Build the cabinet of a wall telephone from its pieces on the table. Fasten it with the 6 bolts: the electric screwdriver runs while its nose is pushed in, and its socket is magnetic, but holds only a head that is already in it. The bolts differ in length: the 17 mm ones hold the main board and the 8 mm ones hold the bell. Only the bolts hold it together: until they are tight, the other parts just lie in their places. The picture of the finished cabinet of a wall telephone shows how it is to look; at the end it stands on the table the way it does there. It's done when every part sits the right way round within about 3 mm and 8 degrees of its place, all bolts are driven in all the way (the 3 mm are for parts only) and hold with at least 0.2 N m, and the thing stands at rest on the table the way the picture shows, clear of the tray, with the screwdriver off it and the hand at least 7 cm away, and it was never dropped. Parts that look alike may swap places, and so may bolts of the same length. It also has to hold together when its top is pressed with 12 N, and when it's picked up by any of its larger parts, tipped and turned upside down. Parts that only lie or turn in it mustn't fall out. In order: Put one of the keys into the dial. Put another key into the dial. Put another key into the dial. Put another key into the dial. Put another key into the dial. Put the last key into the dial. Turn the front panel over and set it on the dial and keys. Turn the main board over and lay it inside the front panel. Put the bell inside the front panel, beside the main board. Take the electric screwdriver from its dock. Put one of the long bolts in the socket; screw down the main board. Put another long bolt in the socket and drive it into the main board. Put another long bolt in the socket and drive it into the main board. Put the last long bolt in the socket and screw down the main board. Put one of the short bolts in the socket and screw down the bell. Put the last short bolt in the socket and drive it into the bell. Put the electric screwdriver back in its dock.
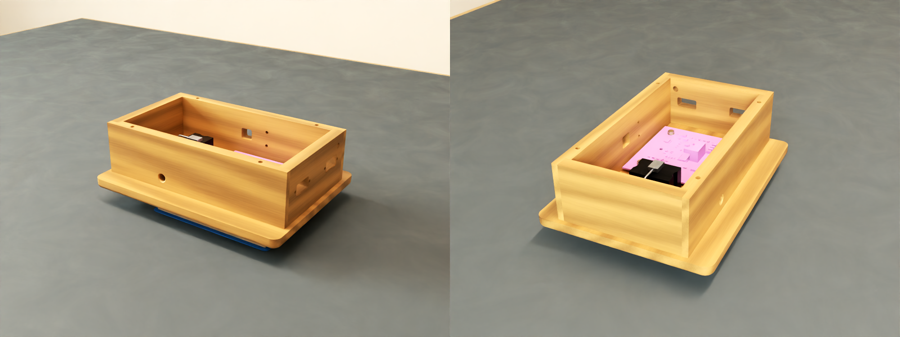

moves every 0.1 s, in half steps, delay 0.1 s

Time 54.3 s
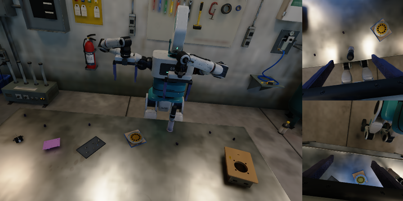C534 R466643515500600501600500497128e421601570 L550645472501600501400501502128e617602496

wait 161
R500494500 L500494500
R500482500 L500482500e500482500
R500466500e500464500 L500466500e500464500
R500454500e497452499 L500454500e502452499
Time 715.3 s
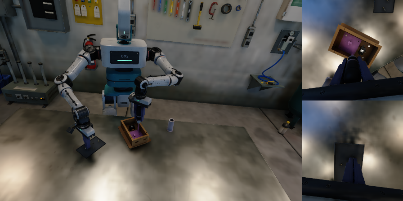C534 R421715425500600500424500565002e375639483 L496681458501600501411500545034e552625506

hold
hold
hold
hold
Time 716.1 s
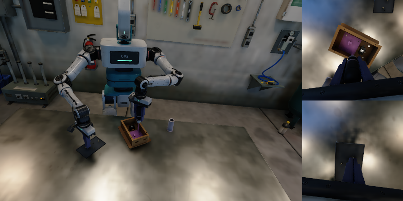C534 R421712425500600498422501562002e373638484 L496679458501600501411500545034e552625506

R524472518475450487500 L492414498499500503500e499434491
R526476522474446486500 L480414491500498512500
R526478522471446485500 L459424481502494522500
R525480524471446488500 L437440472503492531500
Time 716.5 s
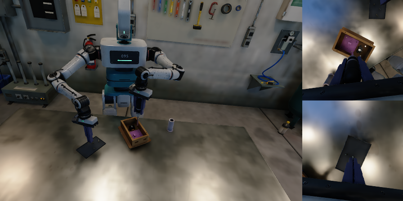C534 R426705429512598483406517531002e361637489 L494664457496600501411496545034e552615504

R525476524469446489500 L422450467500490538500
R526476522467448490500 L417458467501490542500
R526476522465450494500 L418464469503490541500e479508492
R526476522462452496500 L425476472501492535500
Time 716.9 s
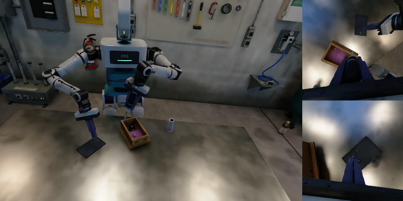C534 R432700434531589467405526481002e347635499 L476651449466594502413467538034e545615501

R527476523458452498500 L439490479500494526500
R525478524457454499500 L460508490500496514500
R524474523456458502500 L481514496499498506500
R525474524453460504500 L493508500
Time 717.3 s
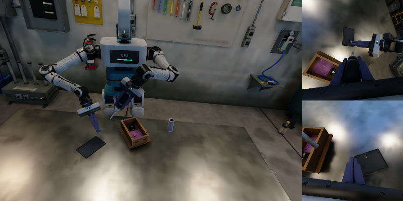C534 R437695439544578455417516446002e342634505 L465650446451587502418454534034e542618501

R526474526453460504500
R524472527453462504500
R522472524454466503500
R517476520462472503500
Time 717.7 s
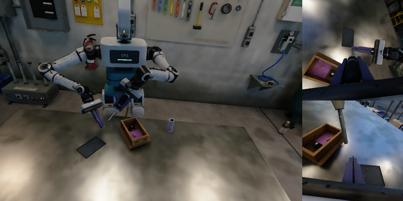C534 R443688445558559444440486422002e336633513 L464651446451587501418453534034e542619501

R510484512473480503500
R504494507
hold
R500500500
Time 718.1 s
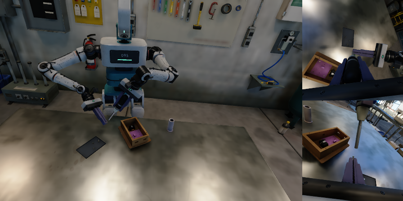C534 R445685447564551443450472418002e335633515 L464651446451587501418453534034e542619501

R500500500500500500500
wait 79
R502498499
R505488497
R510480494
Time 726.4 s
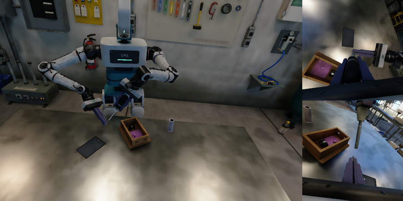C534 R445685447564551443450472418002e335633514 L464651446451587501418454534034e542619501

R513478494
R512480497
R509482499
R507484500
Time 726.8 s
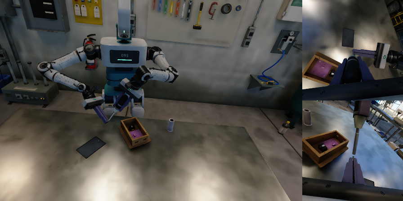C534 R448680446564551443450472418002e336632512 L464651446451587501418454534034e542619501

R504490502
hold
hold
R502498499
hold
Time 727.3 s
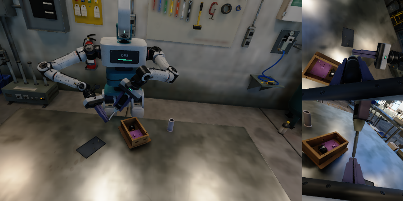C534 R448679446564551443450472418002e336632511 L464651446451587501418453534034e542619501

R502498499
R503498498
hold
R503498501
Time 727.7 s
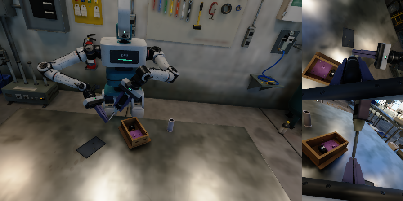C534 R448679445564552443450472418002e336632511 L464651446451587501418454534034e542618501

R502498503
R500498504
L498500501498504501500
R500498500 L498500501489520502500
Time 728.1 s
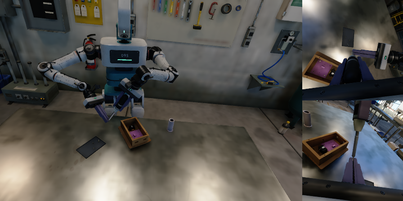C534 R448679446564551443450472418002e336632511 L464651446451587501419454535034e542618501

L498502501477540501500
L497502502467558500500
L497502502461570501500
L499500503458574501500
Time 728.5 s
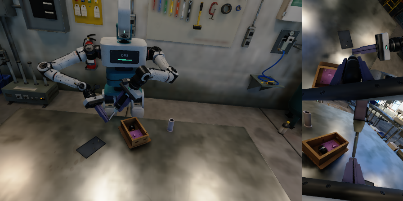C534 R448679446564551443450472418001e336632511 L464652446451587501441466574034e541619501

R502498499 L499500503456576502500
L499500503456578502500
L498500501460572500500e500498500
L498500501
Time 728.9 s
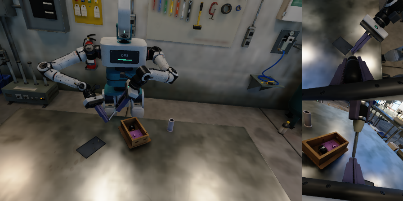C534 R448679446564552443450472418002e336632511 L464652446451587500492496600034e541620501

L499500503500504500500
L501500502506492501500
hold
hold
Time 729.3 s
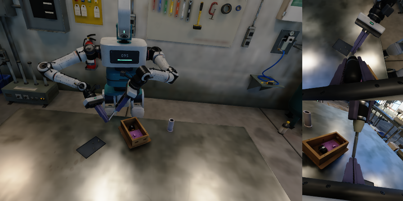C534 R448679446564552443450472418001e336632511 L464652446451587500492496600034e542620501

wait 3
R500500500500500500514
R500500500500500500509
hold
L498500501
R500500500
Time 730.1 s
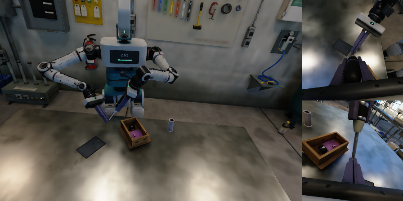C534 R448679446564551443450472418015e336632511 L464652446451587500492496600034e541620501

hold
hold
R498500501
R495500503
R492500505
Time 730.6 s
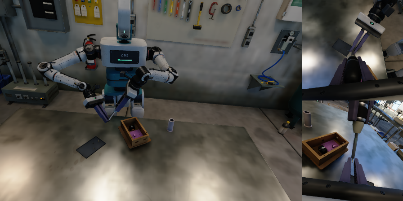C534 R448679446564551443450472418010e336632511 L463652446451587500492496600034e541620501

R488500508
R485500510
R485500510
R492500505
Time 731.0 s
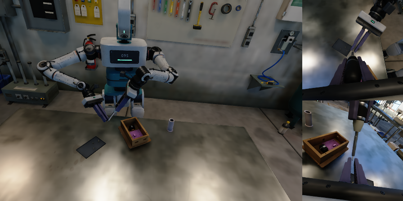C534 R446679447564551443450472418010e334631513 L464652446451587500492495600034e541620501

hold
hold
hold
hold
hold
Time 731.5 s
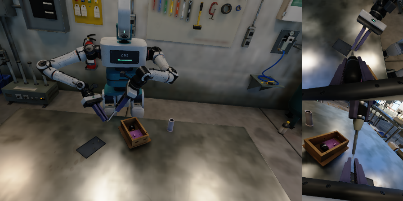C534 R445679448564552443450472418010e334630514 L464652446451587500492496600034e541620501

hold
hold
hold
hold
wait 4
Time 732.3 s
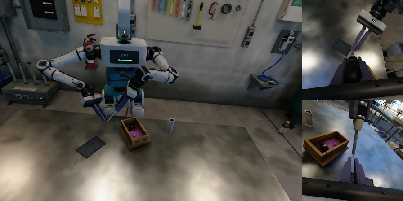C534 R445679448564551443450472418010e334630514 L464652446451587500492496600034e541620501

hold
hold
hold
hold
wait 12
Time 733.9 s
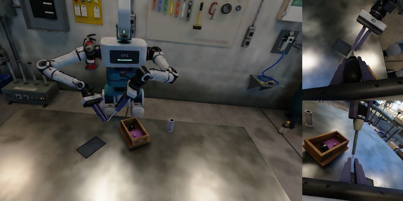C534 R445679448564552443450472418010e334630514 L464652446451587500492496600034e541620501

hold
hold
hold
hold
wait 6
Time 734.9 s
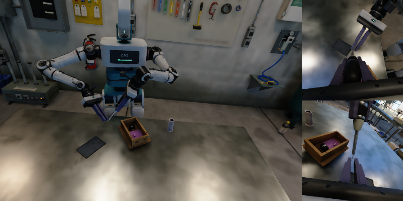C534 R445679448564552443450472418010e334630514 L464652446451587500492496600034e541620501

hold
hold
hold
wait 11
R496506498506504501500 L512500500501500494500
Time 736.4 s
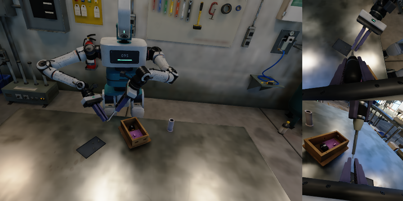C534 R445679448564552443450472418010e334630514 L464652446451587500492496600034e541620501

R492522491520514506500 L537508498501500487500
R487536487535522511500 L564514497500498478500
R487542487545526514500 L589518495501496468500
R484544486549530516500 L604518495500496462500
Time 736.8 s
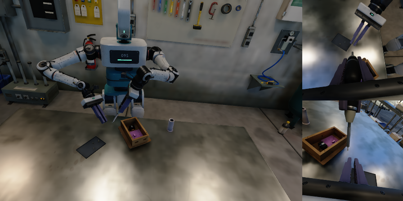C534 R443684446554565447441484421010e338631507 L474655445462592500491496599034e544617501

R481548486549534516500 L607516496500498460500e519468504
R481550486546534520500e557510445 L603520498501498461500
R481546486545536521500 L590528497500498467500e513490506
R481540486543538522500 L566538496500498474500
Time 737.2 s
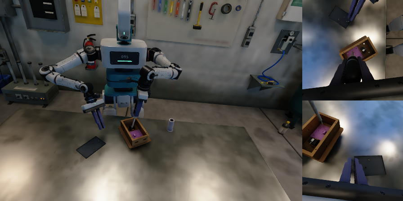C534 R439694443533587464424502435010e350632495 L496659444490600500488499599034e548612502

R481548489543538522500 L536550501502498485500
R482544487539538525500 L513542499
R484538489538538526500 L502534499499500498500
R487534491530530521500 L500526500
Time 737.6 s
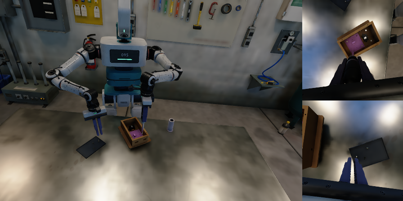C534 R435704440509599488408504461010e367634485 L503669444500600500487500599034e548616503

R491536494516518514500 L498516501
R493532497506510506500 L498506501
R497516499
R500504500498500501500
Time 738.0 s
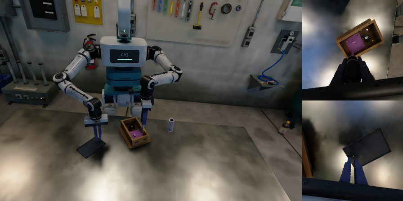C534 R433711439500600500403500474010e373636483 L503672444500600500487501599034e548617503

hold
hold
hold
hold
hold
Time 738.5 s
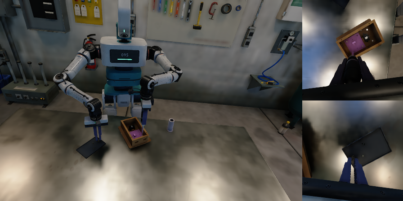C534 R434711439500600499404499473010e373636483 L503672444500600500487501599034e548617503

hold
hold
hold
hold
hold
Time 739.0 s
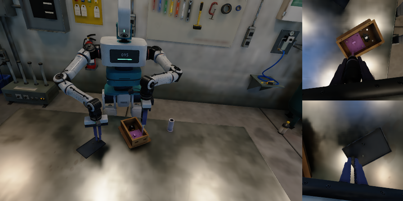C534 R434711439500600499404499473010e373636483 L503672444500600500487501599034e548617503

hold
hold
hold
hold
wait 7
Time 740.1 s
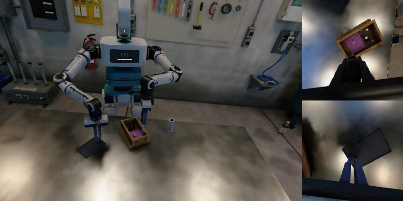C534 R434711439500600499404499473010e373636483 L503672444500600500487501599034e548617503

hold
hold
hold
hold
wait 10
